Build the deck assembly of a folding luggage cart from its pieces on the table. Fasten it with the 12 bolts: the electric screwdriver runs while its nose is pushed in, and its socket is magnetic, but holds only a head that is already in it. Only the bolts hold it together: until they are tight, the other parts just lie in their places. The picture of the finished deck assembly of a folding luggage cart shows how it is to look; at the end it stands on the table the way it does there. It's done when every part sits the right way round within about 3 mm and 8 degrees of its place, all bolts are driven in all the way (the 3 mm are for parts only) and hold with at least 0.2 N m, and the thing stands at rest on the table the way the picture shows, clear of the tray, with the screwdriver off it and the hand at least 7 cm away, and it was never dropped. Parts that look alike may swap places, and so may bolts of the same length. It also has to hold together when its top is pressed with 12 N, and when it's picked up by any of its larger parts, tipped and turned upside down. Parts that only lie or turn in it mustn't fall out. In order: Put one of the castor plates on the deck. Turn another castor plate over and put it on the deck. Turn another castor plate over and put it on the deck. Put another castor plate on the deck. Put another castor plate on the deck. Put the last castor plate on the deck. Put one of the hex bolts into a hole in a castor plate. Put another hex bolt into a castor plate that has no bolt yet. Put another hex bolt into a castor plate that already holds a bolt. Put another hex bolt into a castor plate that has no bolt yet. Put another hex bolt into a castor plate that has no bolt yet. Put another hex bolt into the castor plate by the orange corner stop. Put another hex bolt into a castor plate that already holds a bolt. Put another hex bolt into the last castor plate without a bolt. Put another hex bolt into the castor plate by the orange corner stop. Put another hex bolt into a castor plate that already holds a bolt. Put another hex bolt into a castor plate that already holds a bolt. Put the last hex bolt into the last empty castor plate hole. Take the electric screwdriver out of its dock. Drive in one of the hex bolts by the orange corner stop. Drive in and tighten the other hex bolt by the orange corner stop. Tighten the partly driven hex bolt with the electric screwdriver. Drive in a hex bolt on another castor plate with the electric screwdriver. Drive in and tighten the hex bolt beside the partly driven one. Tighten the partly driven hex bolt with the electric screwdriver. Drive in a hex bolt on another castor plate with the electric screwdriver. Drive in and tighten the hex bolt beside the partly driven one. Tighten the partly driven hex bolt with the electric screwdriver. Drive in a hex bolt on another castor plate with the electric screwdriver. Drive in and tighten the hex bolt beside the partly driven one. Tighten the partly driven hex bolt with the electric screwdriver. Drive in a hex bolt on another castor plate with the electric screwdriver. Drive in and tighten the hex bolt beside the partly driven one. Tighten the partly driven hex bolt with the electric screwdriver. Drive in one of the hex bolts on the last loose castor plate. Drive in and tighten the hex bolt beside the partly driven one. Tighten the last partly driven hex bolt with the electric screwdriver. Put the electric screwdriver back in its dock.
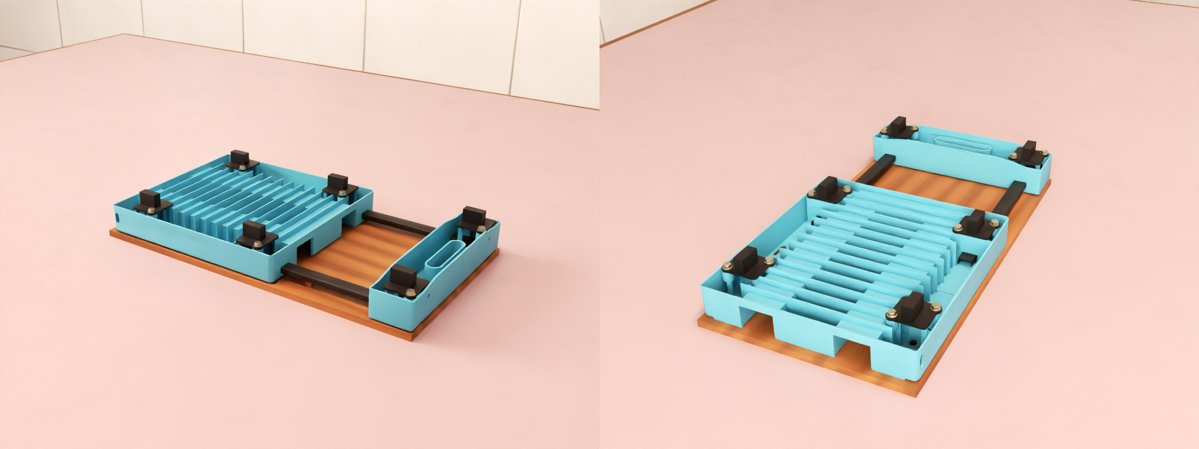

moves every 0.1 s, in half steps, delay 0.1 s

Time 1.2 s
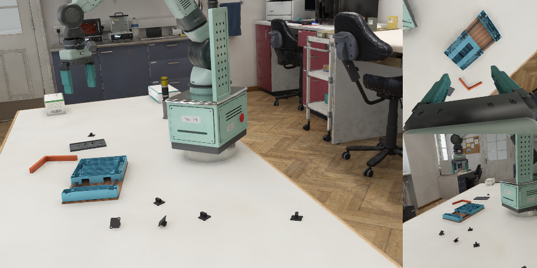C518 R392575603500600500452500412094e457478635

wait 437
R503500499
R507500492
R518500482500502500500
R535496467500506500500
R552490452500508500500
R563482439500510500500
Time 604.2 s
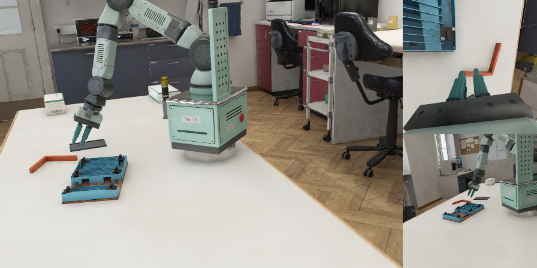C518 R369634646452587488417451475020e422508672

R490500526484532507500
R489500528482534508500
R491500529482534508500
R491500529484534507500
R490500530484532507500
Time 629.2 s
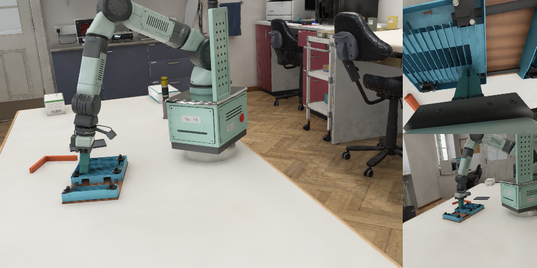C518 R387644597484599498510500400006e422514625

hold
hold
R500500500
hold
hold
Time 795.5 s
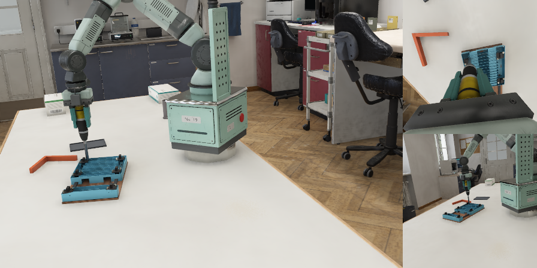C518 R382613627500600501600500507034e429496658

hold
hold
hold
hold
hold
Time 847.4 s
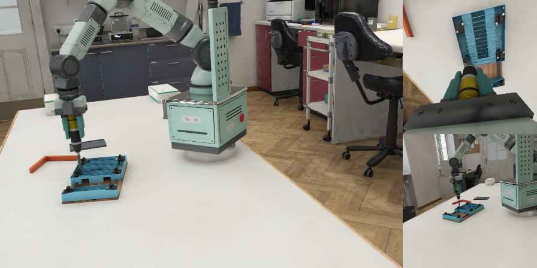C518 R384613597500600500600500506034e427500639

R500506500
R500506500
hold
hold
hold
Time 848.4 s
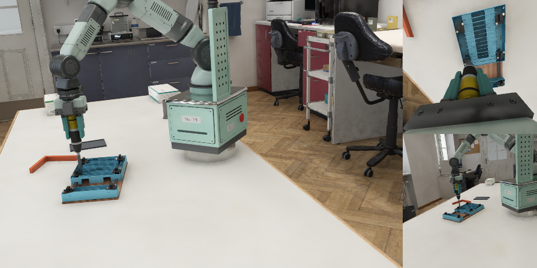C518 R384613597500600500600500506034e427500640

R500498500
hold
R500500500
hold
hold
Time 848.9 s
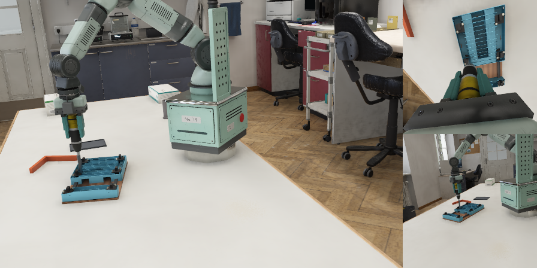C518 R384613597500600500600500506034e428500640

hold
hold
hold
hold
hold
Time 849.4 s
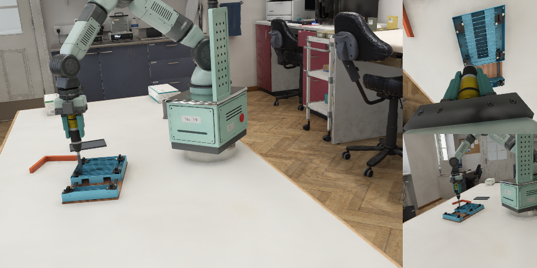C518 R384613597500600500600500506034e428500640

hold
hold
hold
hold
hold
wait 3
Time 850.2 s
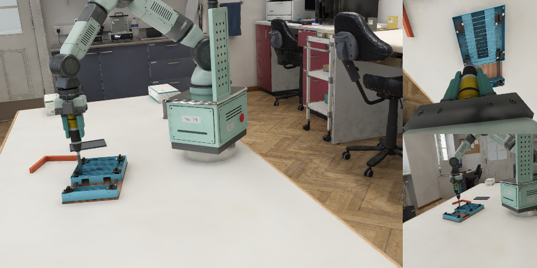C518 R384613597500600500600500506034e428500640

hold
hold
R503500499
R507500499501500503500
R512500496503500510500
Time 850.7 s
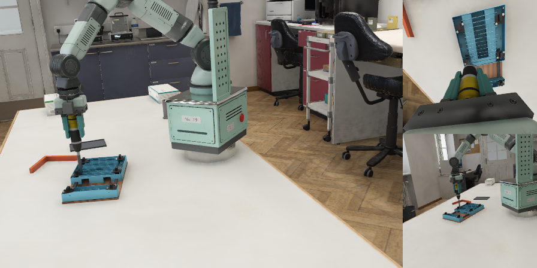C518 R384613597500600500600500506034e428500640

R519500495503500514500
R522502494505500515500
R523502492504500517500
R525504493506500517500
R525504493506500517500
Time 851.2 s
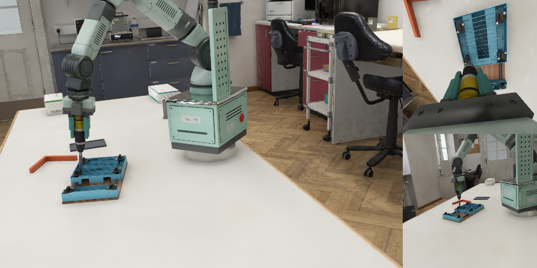C518 R389613596486599504599514507034e435494632

R522506494504500517500
R522506494504500517500
R522508494504500517500
R522510494506500517500
R522510494505500515500
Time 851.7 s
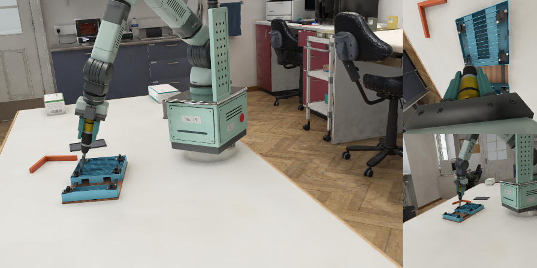C518 R394615594467594509594532508034e448491617

R522510494505500515500
R522508494505500515500
R521502496506500513500e554512451
R513492494503500510500
R506482490
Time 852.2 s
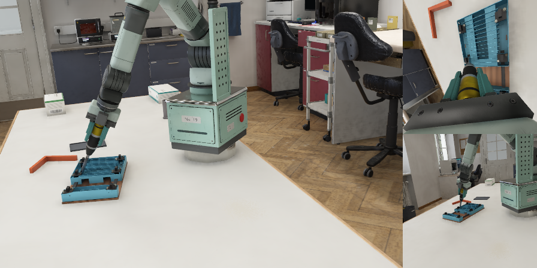C518 R400616592454588514589545510034e464494600

R501480481500500500500
R498478469499500497500
R489480459497500490500
R481482451495502481500
R475484451491502475500
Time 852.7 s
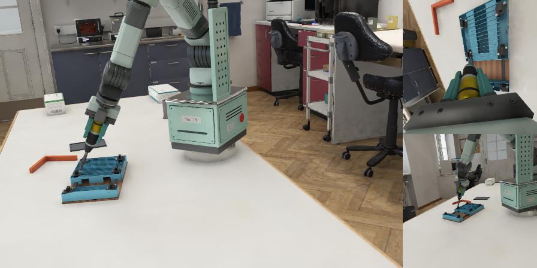C518 R400612586455588513589544510034e462491604

R472484448490500472500
R471486449490500470500
R470488447489500468500
R472492448489498468500
R473494450490498470500
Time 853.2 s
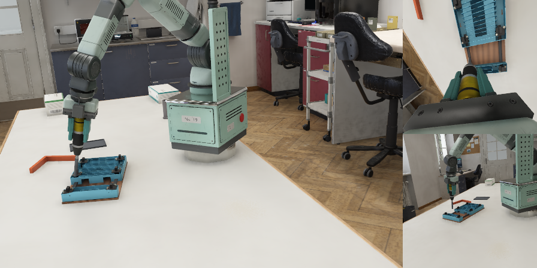C518 R392608572480598506598520506034e442496616

R478498454493498475500
R486502455494498483500
R495504465496500490500
R498502478
hold
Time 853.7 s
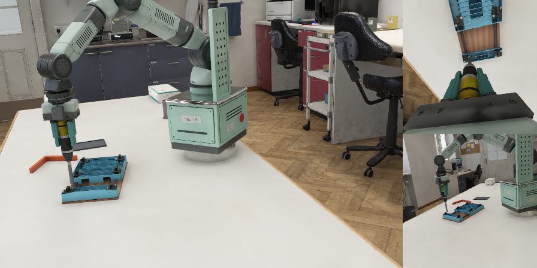C518 R387608561500600500600500507034e430508617

R501498496
hold
hold
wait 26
R496500499503500499500
R490500498504500495500
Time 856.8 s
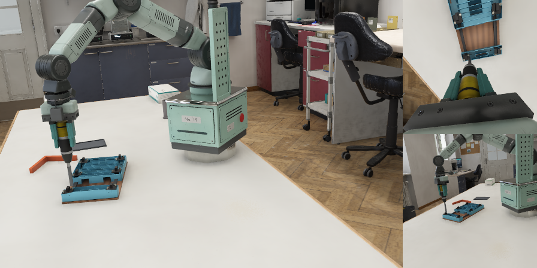C518 R388608559500600499600500506034e430509616

R483504495508498490500
R474506494512498486500
R477508493513500484500
R484508496512500487500
R492508499507500494500
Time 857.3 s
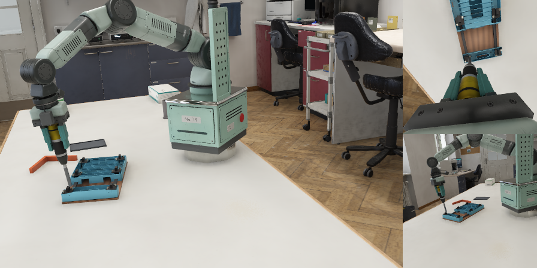C518 R383610558510599508599489507034e426521611

R498504499503500497500
R500500500
hold
hold
hold
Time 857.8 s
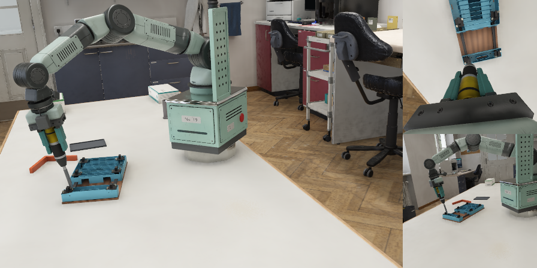C518 R382611558513598511599486506034e425525609

hold
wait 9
R500500500
R500502500
R500502500
R500502500
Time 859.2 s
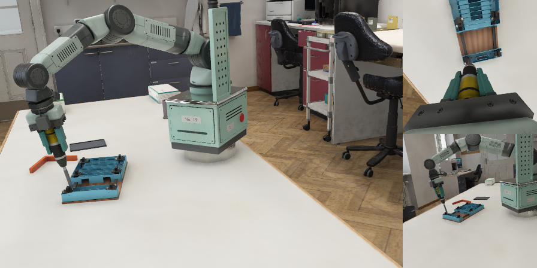C518 R382612558513598511599486506034e425526609

R502502501
hold
R501502498
hold
hold
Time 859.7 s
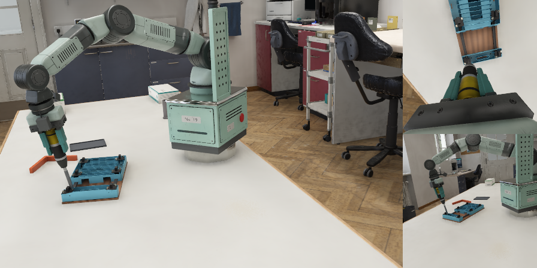C518 R382612558513598511599486506034e425526609

R500498500
hold
hold
hold
hold
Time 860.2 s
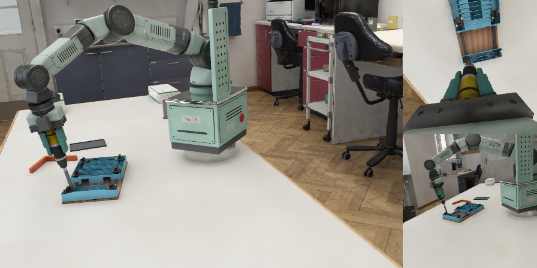C518 R382612558513598511599486506034e425526609

hold
hold
hold
R501498503499500502500
R505498504497500503500
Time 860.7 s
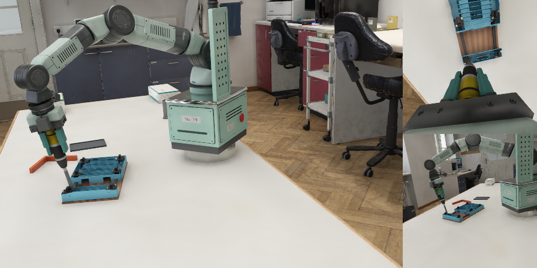C518 R382612558513599511599486506034e425526609

R508498507496500505500
R513498512493500508500
R516498513491500511500
R516500515489500511500
R514502512492500510500
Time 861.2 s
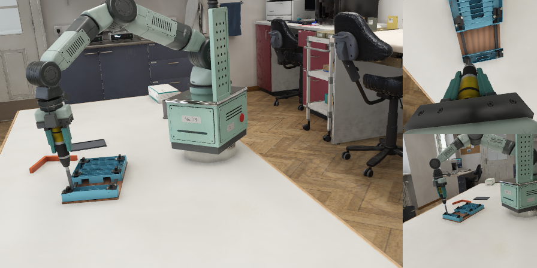C518 R385612560505600504600495507034e427517614

R510502508493502506500
R505504504497500503500
R502506501
R500508500500500500500
hold
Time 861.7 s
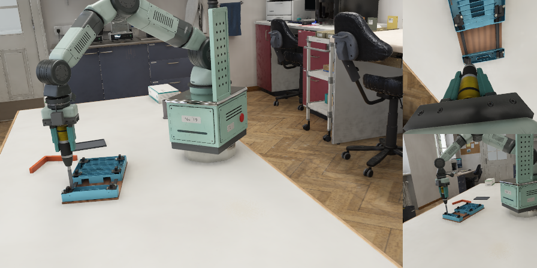C518 R387612562500600500600500507034e429510617

R500506500
hold
hold
R500506500
hold
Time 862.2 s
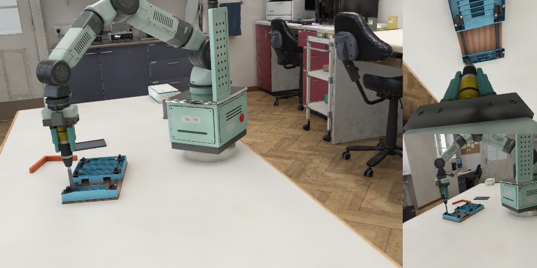C518 R387613562500600500600500507034e429511617

hold
R500506500
hold
hold
hold
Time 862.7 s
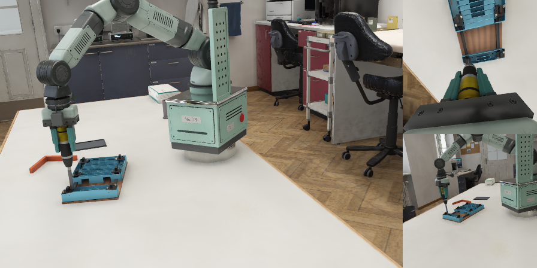C518 R387613562500600500600500507034e429511617

hold
hold
hold
hold
hold
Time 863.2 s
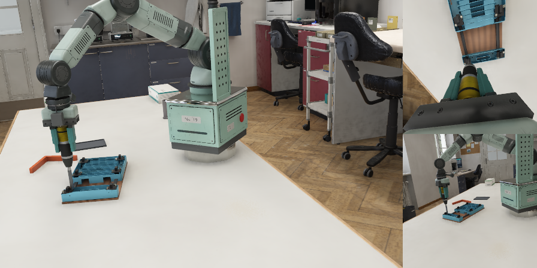C518 R387613562500600500600500507034e429511617

hold
hold
hold
hold
R500500500
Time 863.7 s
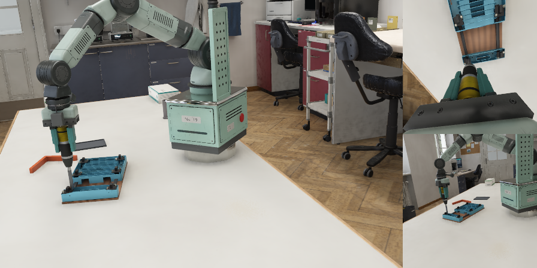C518 R387613562500600500600500507034e429511617

R500498500
R500498500
hold
hold
hold
hold
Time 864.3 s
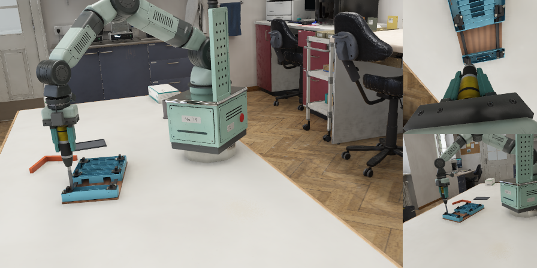C518 R387612562500600500600500507034e429510617

hold
hold
hold
hold
hold
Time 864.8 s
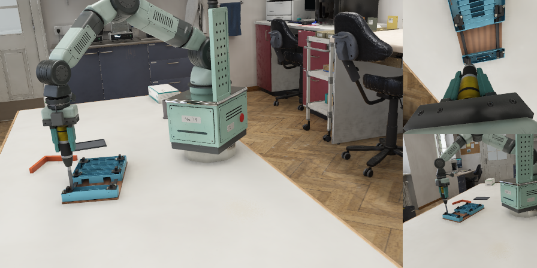C518 R387612562500600500600500507034e429510617

hold
hold
hold
hold
hold
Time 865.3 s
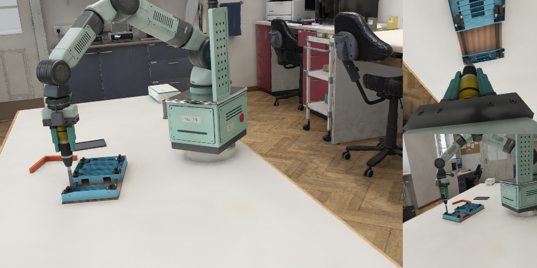C518 R387612562500600500600500507034e429510617

hold
hold
hold
hold
hold
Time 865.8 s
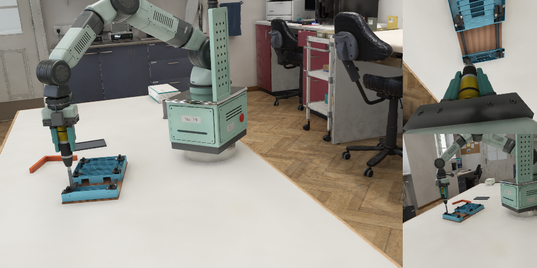C518 R387612562500600500600500507034e429510617

hold
hold
hold
hold
hold
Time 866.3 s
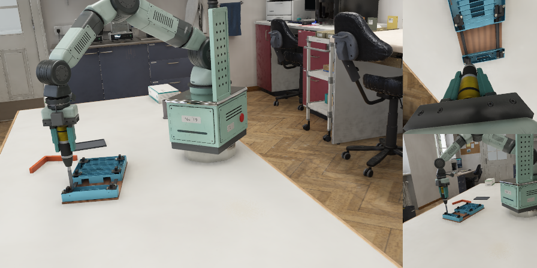C518 R387612562500600500600500507034e429510617

hold
hold
hold
hold
hold
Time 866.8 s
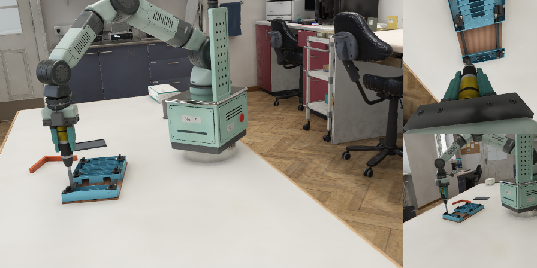C518 R387612562500600500600500507034e429510617

hold
hold
hold
hold
hold
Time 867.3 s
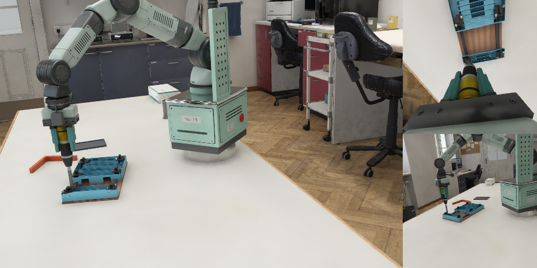C518 R387612562500600500600500507034e429510617

hold
hold
hold
hold
hold
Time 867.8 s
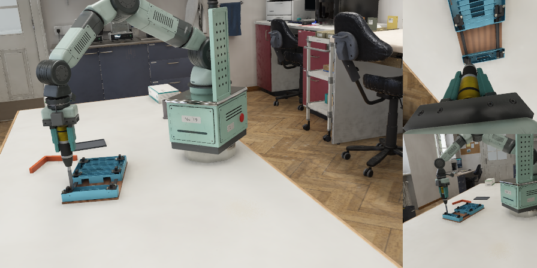C518 R387612562500600500600500507034e429510617

hold
hold
hold
hold
hold
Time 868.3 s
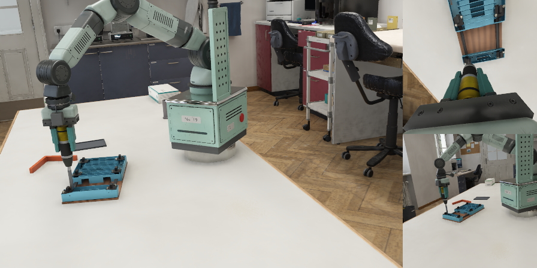C518 R387612562500600500600500507034e429510617

hold
hold
hold
hold
hold
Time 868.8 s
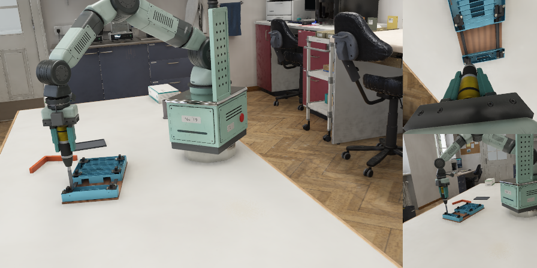C518 R387612562500600500600500507034e429510617

R504500500501500503500
R509500499500500504500
R513500499501500509500
R518500499501500513500
R523502496502500516500
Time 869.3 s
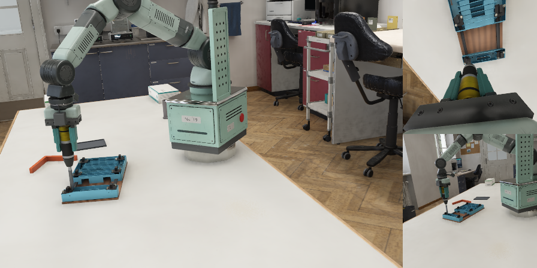C518 R388612562496600500600504507034e431508616

R525502497501500518500
R525504497501500518500
R524504499501500518500
R524506499501500518500
R522506498502500516500
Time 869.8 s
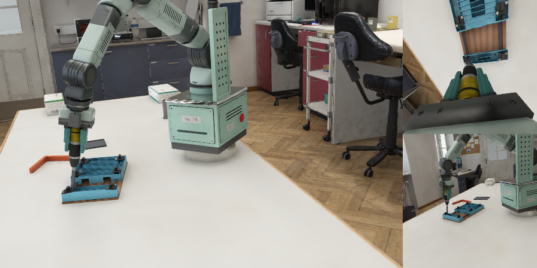C518 R394613561477597502597523507034e442501609

R522508498502500516500
R522508498502500516500
R522510498502500516500
R522510498503500519500
R522508498502500516500
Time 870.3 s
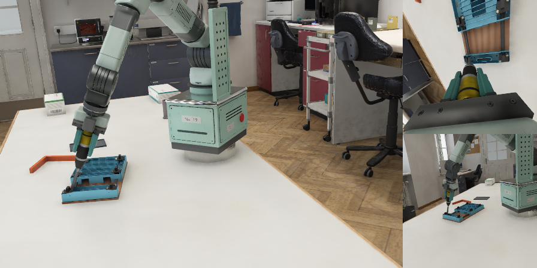C518 R399615561460591504591540507034e456499599

R518502499501500513500
R512490498501500509500
R501480496
R490476494500502496500
R479474489499500487500
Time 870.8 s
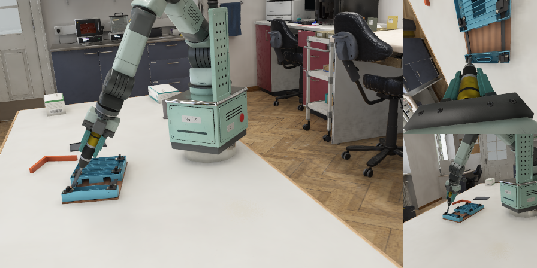C518 R403614560450586505586550508034e467499593

R467476491497500480500
R461482491498500473500
R457486489497500471500
R457488489498500469500
R456490491498500469500
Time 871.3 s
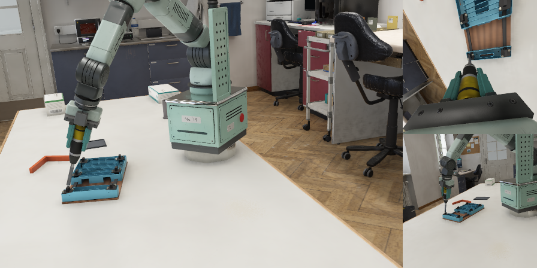C518 R395609557468595504595532507034e449499605

R456492491495500470500
R459496490494500472500
R463500489498500473500
R473502491499500480500
R485502494497500490500
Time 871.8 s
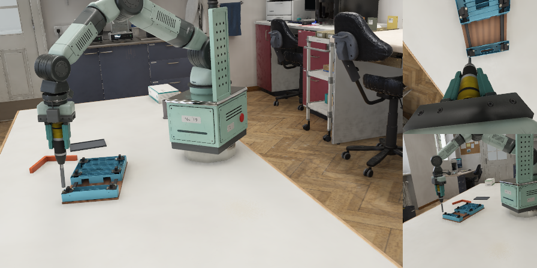C518 R384608555495600501600505506034e431512612

R495502496
R499500497500500500500
hold
hold
hold
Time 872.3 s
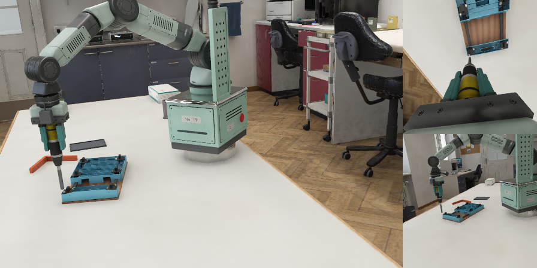C518 R382609554500600500600500506034e429516612

hold
hold
hold
hold
hold
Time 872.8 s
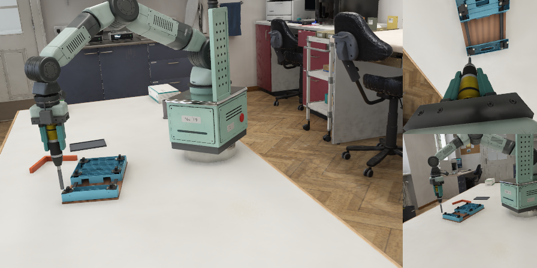C518 R382609554500600500600500506034e429516612

hold
hold
hold
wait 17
R500500504
R499502508
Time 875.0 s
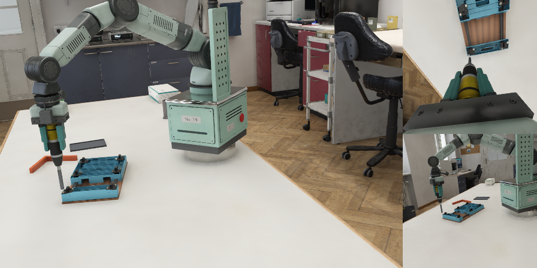C518 R382609554500600500600500506034e429516612

R496504511
R496506511
R498506510
R500504504
R500502500
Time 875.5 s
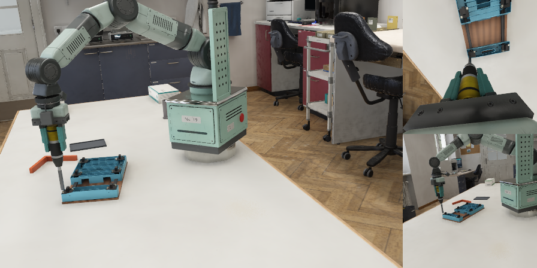C518 R381610556500600500600500506034e428515613

R500502500
hold
R500500500
R500502500
R500502500
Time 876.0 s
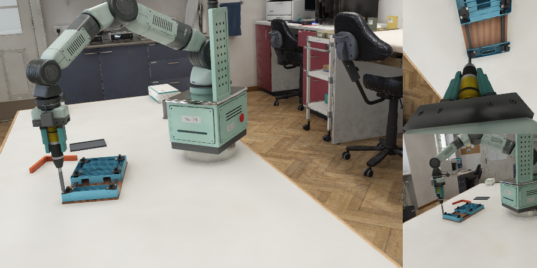C518 R381611557500600500600500506034e428516613

R500502500
hold
hold
hold
hold
